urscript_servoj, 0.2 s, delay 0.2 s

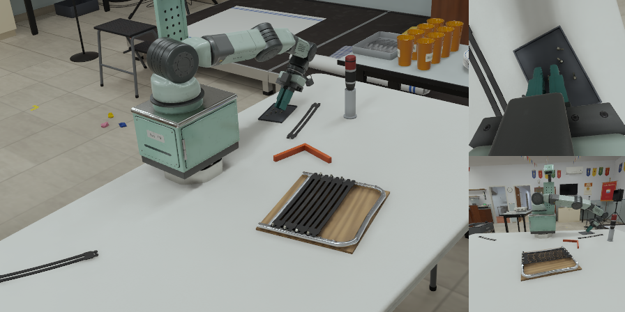R joints -80 93 45 35 141 -101 18, -28 484 32, -3 -64 -77, -100 5 0, 12. Camera 1361 -1194 1006, -62 63 -47, 74 67 -8
servoj([-1.3949, 1.6310, 0.7790, 0.6137, 2.4561, -1.7595, 0.3138])
rq_move(222)

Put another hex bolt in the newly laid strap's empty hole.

servoj([-1.4161, 1.6664, 0.7763, 0.5460, 2.4490, -1.7739, 0.2875])
